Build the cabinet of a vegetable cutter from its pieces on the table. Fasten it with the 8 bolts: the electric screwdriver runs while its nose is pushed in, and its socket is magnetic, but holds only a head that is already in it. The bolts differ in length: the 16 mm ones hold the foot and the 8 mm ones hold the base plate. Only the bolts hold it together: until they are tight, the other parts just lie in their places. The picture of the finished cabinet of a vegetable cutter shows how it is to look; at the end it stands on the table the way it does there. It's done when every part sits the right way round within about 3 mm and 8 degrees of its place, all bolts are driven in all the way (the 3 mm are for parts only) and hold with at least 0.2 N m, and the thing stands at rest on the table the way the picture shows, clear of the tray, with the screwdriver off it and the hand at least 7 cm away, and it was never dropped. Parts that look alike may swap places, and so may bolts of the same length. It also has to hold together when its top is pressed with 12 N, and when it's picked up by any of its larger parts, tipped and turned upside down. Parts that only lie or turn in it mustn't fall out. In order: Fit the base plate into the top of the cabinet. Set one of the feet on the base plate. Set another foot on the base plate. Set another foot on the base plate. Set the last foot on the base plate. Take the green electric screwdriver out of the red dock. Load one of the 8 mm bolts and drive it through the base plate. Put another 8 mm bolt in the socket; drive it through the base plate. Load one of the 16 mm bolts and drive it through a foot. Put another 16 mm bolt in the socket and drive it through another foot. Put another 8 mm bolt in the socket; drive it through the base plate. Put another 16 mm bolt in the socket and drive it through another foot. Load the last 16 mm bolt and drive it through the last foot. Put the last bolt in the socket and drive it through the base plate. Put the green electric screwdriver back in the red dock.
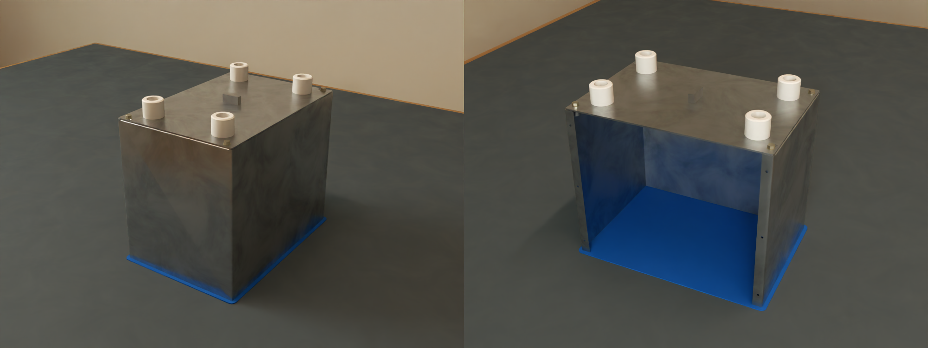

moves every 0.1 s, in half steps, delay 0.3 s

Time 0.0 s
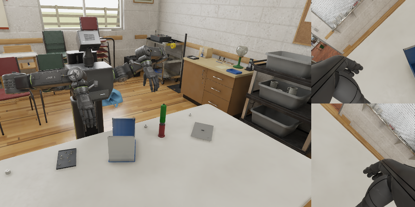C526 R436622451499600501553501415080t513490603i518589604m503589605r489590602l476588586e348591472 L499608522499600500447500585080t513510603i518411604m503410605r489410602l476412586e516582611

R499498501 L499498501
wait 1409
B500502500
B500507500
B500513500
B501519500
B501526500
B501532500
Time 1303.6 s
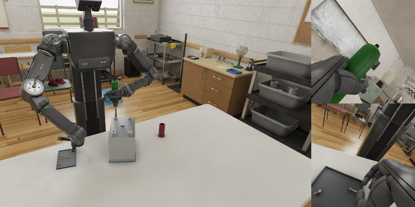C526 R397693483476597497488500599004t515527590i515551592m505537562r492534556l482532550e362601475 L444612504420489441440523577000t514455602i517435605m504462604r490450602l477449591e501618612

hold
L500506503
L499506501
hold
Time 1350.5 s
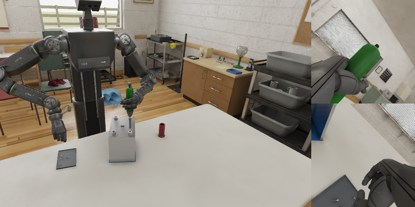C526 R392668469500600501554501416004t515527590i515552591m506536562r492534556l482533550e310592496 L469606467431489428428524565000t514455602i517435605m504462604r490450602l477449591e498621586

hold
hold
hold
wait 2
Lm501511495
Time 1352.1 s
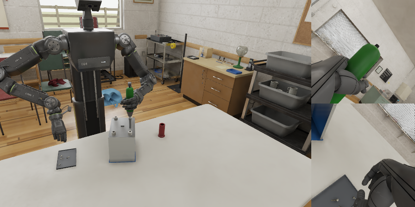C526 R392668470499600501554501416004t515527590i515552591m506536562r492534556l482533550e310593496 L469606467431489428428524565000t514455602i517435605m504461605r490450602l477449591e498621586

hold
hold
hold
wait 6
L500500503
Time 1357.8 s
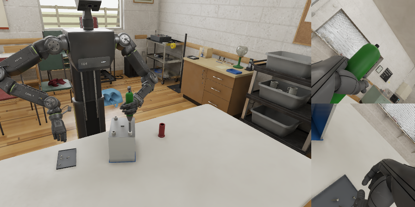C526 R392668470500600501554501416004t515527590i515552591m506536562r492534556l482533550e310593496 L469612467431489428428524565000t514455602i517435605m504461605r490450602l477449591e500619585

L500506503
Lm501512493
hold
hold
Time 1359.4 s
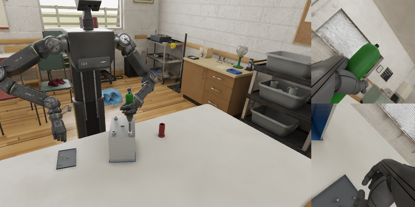C526 R392668470500600501554501416004t515527590i515552591m506536562r492534556l482533550e311593496 L469613467431490428428525565000t514455602i517435605m504462604r490450602l477449591e500619584

L501506504m501512493
hold
hold
Lm501511495
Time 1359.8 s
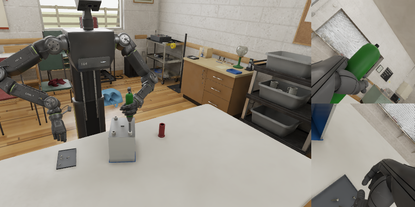C526 R392668470500600501554501416004t515527590i515552591m506536562r492534556l482533550e311593496 L469614467431490428428525565000t514455602i517435605m503461605r490450602l477449591e500619584

hold
hold
L500506503m501512493
Lt500475486m502513493
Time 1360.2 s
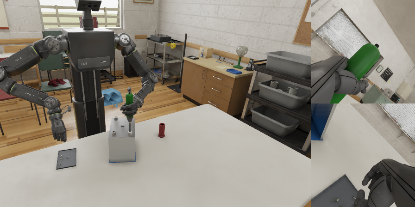C526 R392668470500600501554501416004t515527590i515552591m506536562r492534556l482533550e311593496 L469614467431490428428524565000t514455602i517435605m504462604r490450602l477449591e500619584

hold
Lm501512494
Lm502512493
hold
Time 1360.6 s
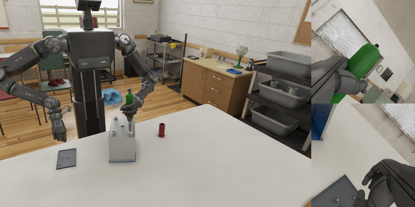C526 R392668470500600501554501416004t515527590i515552591m506536562r492534556l482533550e311593496 L469614467431490428428524565000t514455602i517435605m504462604r490450602l477449591e501619584

hold
hold
hold
hold
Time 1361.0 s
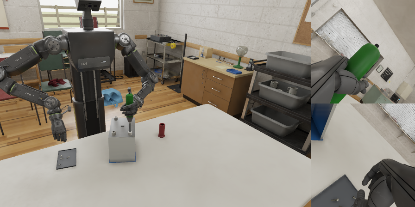C526 R392668470500600501554501416004t515527590i515552591m506536562r492534556l482533550e311593496 L469614467431490428428524565000t514455602i517435605m503462604r490450602l477449591e501619584

Lm502511494
L500506503
hold
hold
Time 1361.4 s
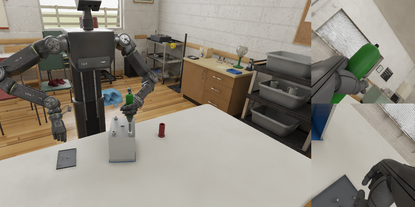C526 R392668470500600501554501416004t515527590i515552591m506536562r492534556l482533550e311593496 L469614467431490428428524565000t514455602i517435605m503462604r490450602l477449591e501619584

hold
hold
hold
hold
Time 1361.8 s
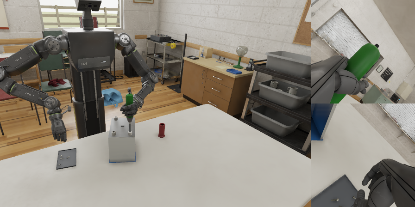C526 R392668470500600501554501416004t515527590i515552591m506536562r492534556l482533550e311593496 L469614467431490428428524565000t514455602i517435605m503462604r490450602l477449591e501619584

L500504506
hold
hold
hold
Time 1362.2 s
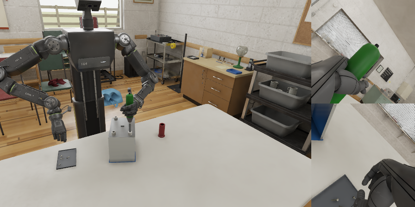C526 R392668470500600501554501416004t515527590i515552591m506536562r492534556l482533550e311593496 L469614467431490428428524565000t514455602i517435605m503462604r490450602l477449591e500619584

hold
hold
Lm502511495
hold
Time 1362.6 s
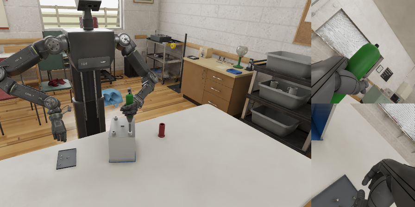C526 R392668470500600501554501416004t515527590i515552591m506536562r492534556l482533550e311593496 L469614467431490428428525565000t514455602i517435605m503462604r490450602l477449591e501619584

hold
hold
Ll500501500
Lm502512493
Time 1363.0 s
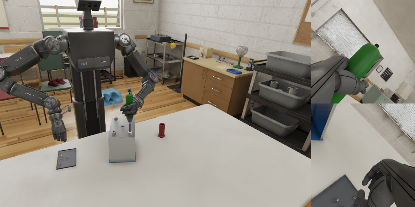C526 R392668470500600501554501416004t515527590i515552591m506536562r492534556l482533550e311593496 L469614467431490428428525565000t514455602i517435605m503462604r490450602l477449591e501619584

hold
Lm502512494l500502499
Lm501511495
hold
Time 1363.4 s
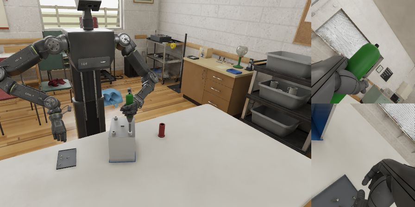C526 R392668470500600501554501416004t515527590i515552591m506536562r492534556l482533550e311593496 L469614467431490428428525565000t514455602i517435605m503462604r490450602l476449591e501619584

Lt499474485
Lm501511494l501500500
hold
hold
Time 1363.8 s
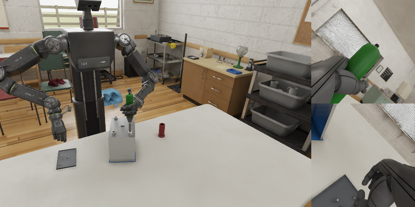C526 R392668470500600501554501416004t515527590i515552591m506536562r492534556l482533550e311593496 L469614467431490428428525565000t514455602i517435605m504461605r490450602l476450591e501619584

Lm501511494
hold
hold
Lm501511495
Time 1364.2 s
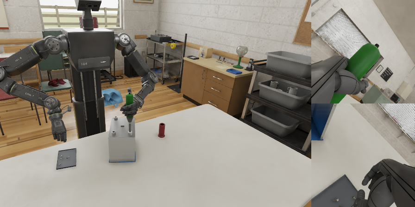C526 R392668470500600501554501416004t515527590i515552591m506536562r492534556l482533550e311593496 L469614467431490428428525565000t514455602i517435605m503462604r490450602l477450591e501619584

hold
hold
Lm501512494
hold
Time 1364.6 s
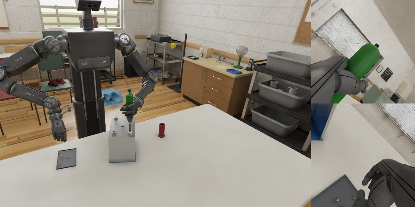C526 R392668470500600501554501416004t515527590i515552591m506536562r492534556l482533550e311593496 L469614467431490428428525565000t514455602i517435605m504461604r490450602l477450591e501619584

hold
hold
hold
hold
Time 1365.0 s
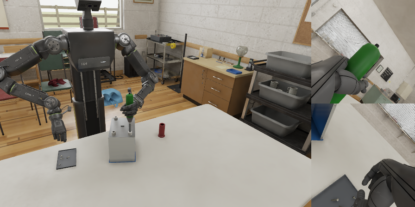C526 R392668470500600501554501416004t515527590i515552591m506536562r492534556l482533550e311593496 L469614467431490428428525565000t514455602i517435605m504461605r490450602l477450591e501619584

hold
hold
Lm501512493
hold
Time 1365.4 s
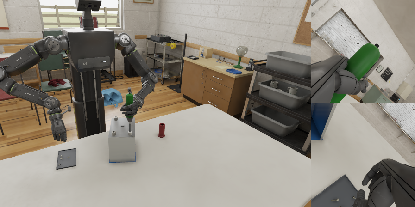C526 R392668470500600501554501416004t515527590i515552591m506536562r492534556l482533550e311593496 L469614467431490428428525565000t514455602i517435605m504461605r490450602l477450591e501619584

hold
hold
hold
Ll499500500
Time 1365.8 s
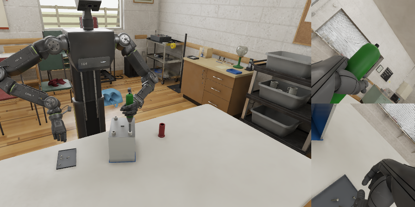C526 R392668470500600501554501416004t515527590i515552591m506536562r492534556l482533550e311593496 L469614467431490428428525565000t514455602i517435605m504462604r490450602l477450591e501619584

hold
hold
hold
Ll501501500
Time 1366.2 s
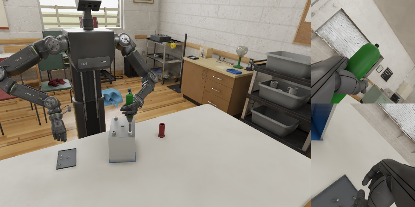C526 R392668470500600501554501416004t515527590i515552591m506536562r492534556l482533550e311593496 L469614467431490428428525565000t514455602i517435605m504462604r490450602l477450591e501619584

hold
hold
hold
hold
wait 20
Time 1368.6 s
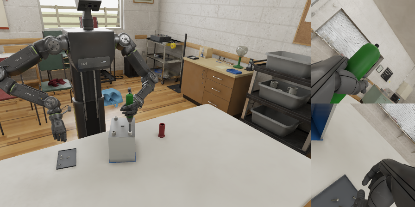C526 R392668470500600501554501416004t515527590i515552591m506536562r492534556l482533550e311593496 L469614467431490428428525565000t514455602i517435605m504462604r490450602l477449591e501619584

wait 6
L500502503
R500500503500498500500 L500500503
R500502503500494500500 L500496503
R500504503501486501500 L500490503
R501504501503476503500 L500480503
R501506501503466503500 L500464503
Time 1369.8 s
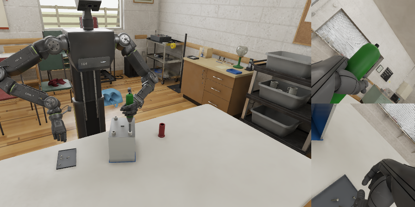C526 R392668470500600501554501416004t515527590i515552591m506536562r492534556l482533550e311593496 L469614467431490428428524565000t514455602i517435605m504462604r490450602l477449591e501619584

R501506501504456504500 L500448503t500475486e490508502
R500506503504452504500 L499448504
R499508504506450503500 L499456504
R500508503504450501500
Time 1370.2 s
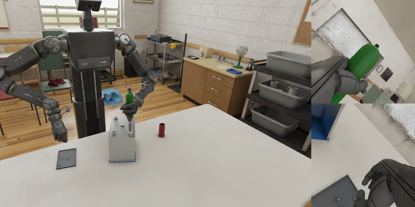C526 R392669470498600502561502421004t515527590i515552591m506536562r492534556l482533550e310591495 L469613467431490428428524566000t513455602i517435605m504462604r490450602l476449591e500620585

R500508503504450501500 L499484501
R503508503504450504500
R503510503504450504500
R503510503504450504500
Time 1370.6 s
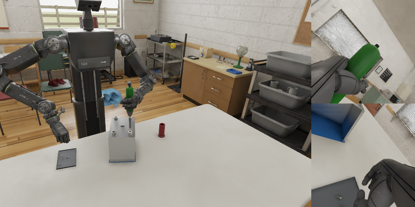C526 R392671470495600504582506443004t515527590i515552591m506536562r492534556l482533550e311588493 L469605467431489428428524565000t514455602i517435605m504462604r490450602l476449591e498621586

R503510503506450503500
R503510506506450503500
R503510506506450503500
R501512507504450504500 L501498504
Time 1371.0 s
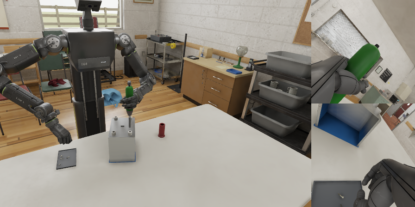C526 R392673470492600504595509469004t515527590i515552591m506536562r492534556l482533550e313586489 L469604467431489428428524565000t514455602i517435605m504462604r490450602l476449591e497622586

R503512506504448504500
R503512506504448504500
R503512506506448503500
R503512506506450503500
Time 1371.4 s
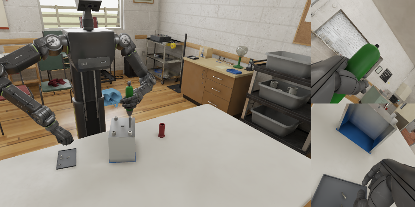C526 R392675470489599505599511497004t515527590i515552591m506536562r492534556l482533550e317585486 L469604467431489428428524565000t514455602i517435605m504462604r490450602l476449591e497622586

R503512506506450503500
R503512506504450504500
R504512504504450504500
R503512506504450504500 Ll501501500
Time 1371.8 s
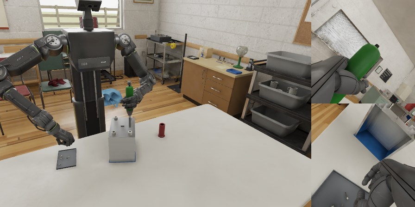C526 R393677471486599504596513523004t515527590i515552591m506536562r492534556l482533550e321588484 L469604467431489428428524565000t514455602i517435605m504462604r490450602l476449591e497622586

R503512506504450504500
R503512506504450504500 Lm501511495
R501512504504448504500e548516483
R503512503504448504500
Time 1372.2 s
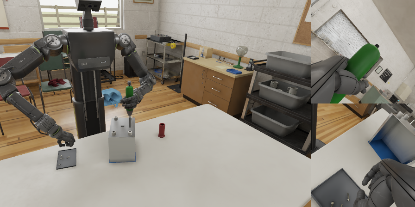C526 R393679471483598502584514553004t515527590i515552591m506536562r492534556l482533550e327592481 L469604467431489428428524565000t514455602i517435605m504462604r490450602l476449591e497622586

R503512503504450504500 Lm501512494l501500500
R501512504504450504500
R501510504504450504500
R500510506504450504500
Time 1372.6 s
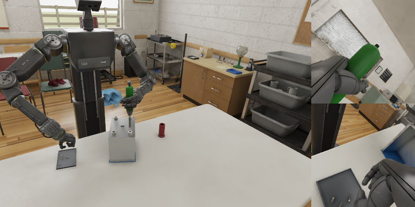C526 R393682472480598499565513575004t515527590i515552591m506536562r492534556l482533550e334595479 L469604467431489428428524565000t514455602i517435605m503461605r490450602l477449591e497622586

R500512506504450504500e552506484
R503510506504450504500e556496480
R503510506504450504500e561486475
R503508506504450504500e563484475
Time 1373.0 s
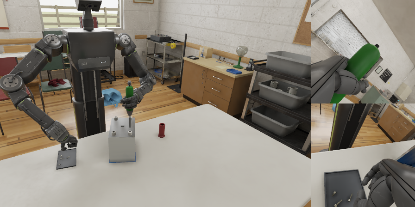C526 R393684472479598496540512591004t515527590i515552591m506536562r492534556l482533550e341598477 L469604467431489428428524565000t514455602i517435605m504461605r490450602l477449591e497622586

R501510504504450504500e565482477 Ll499500500
R501510504503450506500e566482481
R500510503504450504500e568482482
R500508503504450504500e569482487
